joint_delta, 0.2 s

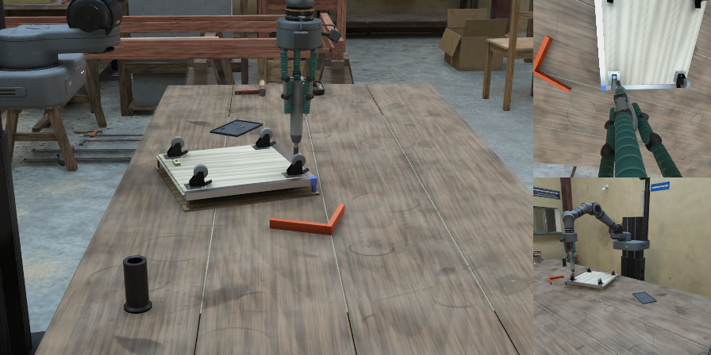R joints -9 14 48 68 -22 76 93, 670 -14 201, -2 0 -100, -88 48 2, 33. Torso joints 787. Base. Camera 589 -1799 649, 1 94 -33, 100 -1 -1

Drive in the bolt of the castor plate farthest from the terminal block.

R499503502506506489501486
